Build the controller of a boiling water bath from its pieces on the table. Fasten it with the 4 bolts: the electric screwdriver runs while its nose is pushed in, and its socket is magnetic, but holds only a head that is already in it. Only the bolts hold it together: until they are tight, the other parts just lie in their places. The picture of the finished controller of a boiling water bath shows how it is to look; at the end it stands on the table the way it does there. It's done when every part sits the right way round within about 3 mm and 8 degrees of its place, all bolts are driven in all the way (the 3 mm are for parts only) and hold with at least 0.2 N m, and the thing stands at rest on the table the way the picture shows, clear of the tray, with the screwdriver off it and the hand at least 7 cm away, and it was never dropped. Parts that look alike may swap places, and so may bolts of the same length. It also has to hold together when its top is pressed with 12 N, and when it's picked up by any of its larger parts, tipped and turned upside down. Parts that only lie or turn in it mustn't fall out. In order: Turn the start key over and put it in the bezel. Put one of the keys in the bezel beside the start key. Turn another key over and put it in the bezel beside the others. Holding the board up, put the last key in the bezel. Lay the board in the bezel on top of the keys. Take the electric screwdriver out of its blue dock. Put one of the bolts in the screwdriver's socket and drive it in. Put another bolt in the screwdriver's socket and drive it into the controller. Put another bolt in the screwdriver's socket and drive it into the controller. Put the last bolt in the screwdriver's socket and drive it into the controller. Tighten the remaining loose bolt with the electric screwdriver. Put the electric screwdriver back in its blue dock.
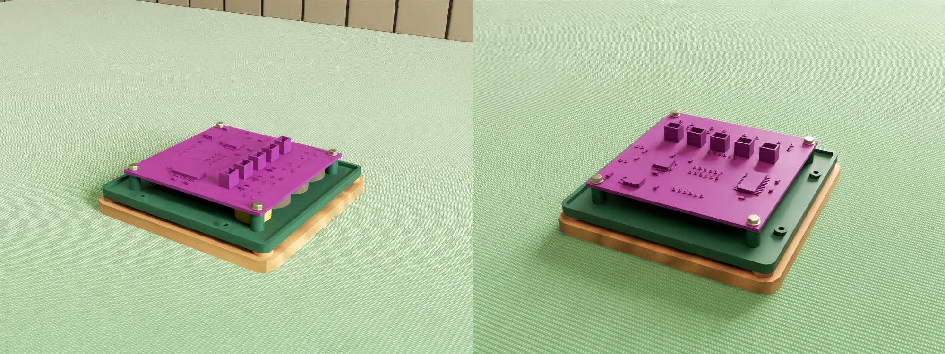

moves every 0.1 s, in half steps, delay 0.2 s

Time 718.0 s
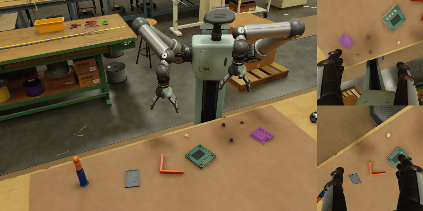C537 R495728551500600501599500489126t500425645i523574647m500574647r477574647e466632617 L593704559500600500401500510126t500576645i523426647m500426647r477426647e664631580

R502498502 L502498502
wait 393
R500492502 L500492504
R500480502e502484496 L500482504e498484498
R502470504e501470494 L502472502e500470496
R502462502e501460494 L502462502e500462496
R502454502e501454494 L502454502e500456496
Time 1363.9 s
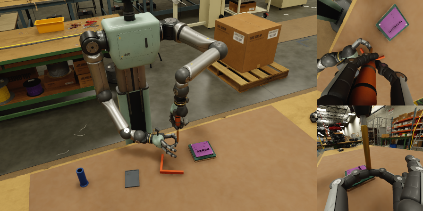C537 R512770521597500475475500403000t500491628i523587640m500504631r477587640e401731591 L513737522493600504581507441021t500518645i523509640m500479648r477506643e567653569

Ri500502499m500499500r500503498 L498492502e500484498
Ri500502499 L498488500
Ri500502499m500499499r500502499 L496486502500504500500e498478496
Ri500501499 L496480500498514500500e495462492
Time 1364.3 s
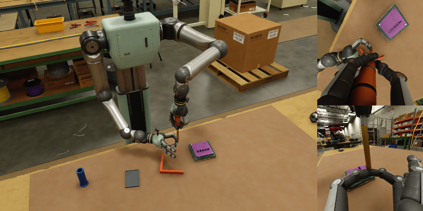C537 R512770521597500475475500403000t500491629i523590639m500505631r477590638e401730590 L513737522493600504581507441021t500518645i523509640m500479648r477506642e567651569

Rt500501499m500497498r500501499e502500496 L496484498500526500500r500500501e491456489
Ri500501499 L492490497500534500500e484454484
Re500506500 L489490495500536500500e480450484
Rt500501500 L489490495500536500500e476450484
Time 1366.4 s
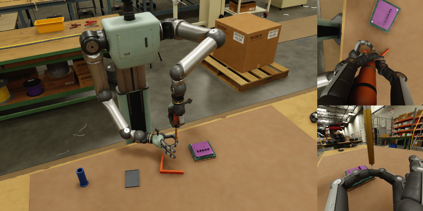C537 R512769521597500475475500403000t500491629i523592637m500504630r477592637e401730590 L510733520495600506553508415021t500518645i523509640m500479648r477506642e561634565

hold
Lr500500499
hold
hold
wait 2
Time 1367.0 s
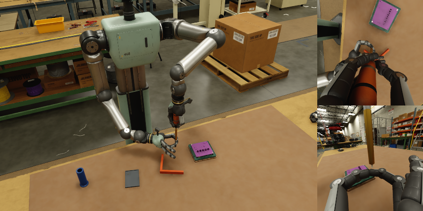C537 R512769521597500475475500403000t500491629i523592637m500504630r477592637e401730590 L510733520495600506553508415021t500518645i523509640m500479648r477506642e561634565

hold
hold
Lr500499501
hold
hold
hold
Lr500501500
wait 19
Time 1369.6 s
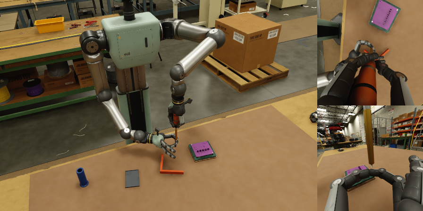C537 R512769521597500475475500403000t500491629i523592637m500504630r477592637e401730590 L510733520495600506553508415021t500518645i523509640m500479648r477506643e561634565

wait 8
Lr500500499
hold
hold
hold
hold
hold
Lr500500501
hold
hold
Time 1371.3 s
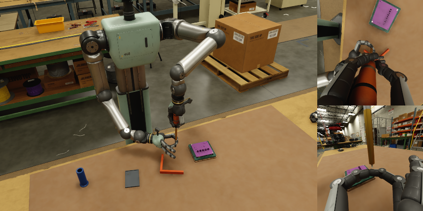C537 R512769521597500475475500403000t500491629i523592637m500504630r477592637e401730590 L510733520495600506553508415021t500518645i523509640m500479648r477506642e561634565

hold
Lr500500499
hold
hold
hold
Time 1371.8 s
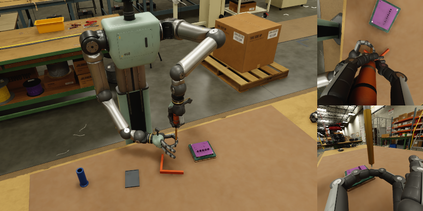C537 R512769521597500475475500403000t500491629i523592637m500504630r477592637e401730590 L510733520495600506553508415021t500518645i523509640m500479648r477506642e561634565

Lr500500501
hold
hold
hold
hold
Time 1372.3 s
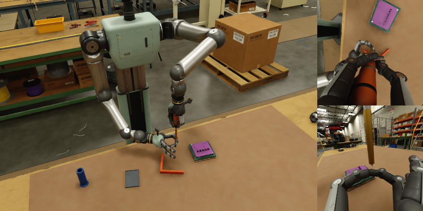C537 R512769521597500475475500403000t500491629i523592637m500504630r477592637e401730590 L510733520495600506553508415021t500518645i523509640m500479648r477506643e561634565

Lr500500499
hold
hold
hold
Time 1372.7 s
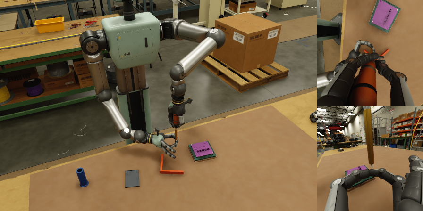C537 R512769521597500475475500403000t500491629i523592637m500504630r477592637e401730590 L510733520495600506553508415021t500518645i523509640m500479648r477506642e561634565

hold
Lr500500501
hold
hold
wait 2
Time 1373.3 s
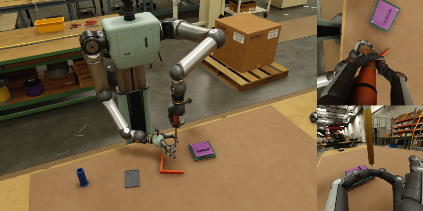C537 R512769521597500475475500403000t500491629i523592637m500504630r477592637e401730590 L510733520495600506553508415021t500518645i523509640m500479648r477506643e561634565

Lr500500499
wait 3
Lr500500501
hold
hold
